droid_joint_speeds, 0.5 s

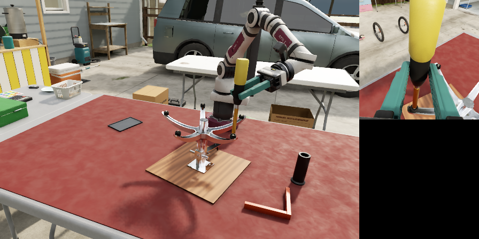R joints -41 32 87 -102 92 -91, 497 129 335, 66 -67 -34, -71 -70 0, 29. Camera 1217 218 557, -86 -32 -40, -36 93 3

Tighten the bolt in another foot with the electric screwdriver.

[0.25, 0.04, -0.21, 0.01, 0.03, -0.19, 1.00]
